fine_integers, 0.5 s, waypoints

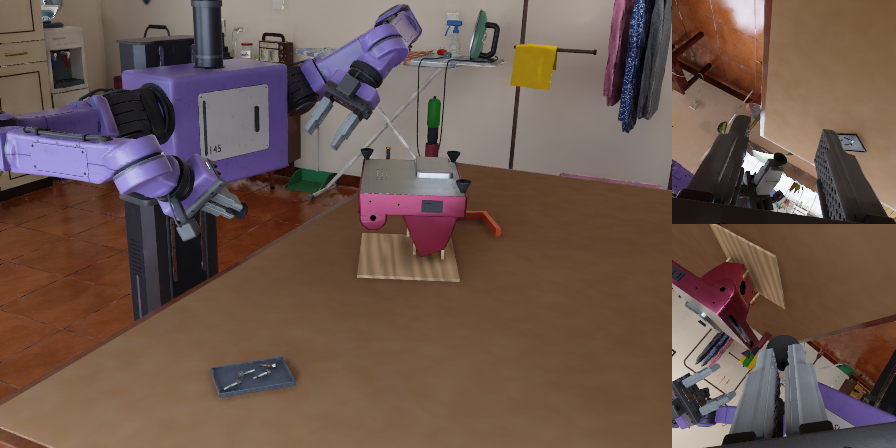R 442 -299 215, -7 86 -51, -56 -45 -69, 9. L 401 -20 283, -19 -63 -75, 91 18 -38, 50. Base. Camera 1325 -1069 587, -61 72 -33, 76 65 1
44196,-29874,21524,-20485,5877,4330,943,40061,-1970,28329,16063,22220,-9795,5004,0,0,0

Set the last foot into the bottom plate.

43325,-19371,29101,-15713,3590,4810,680,42329,-10564,29851,13273,20006,-13359,5004,-1,-1,0
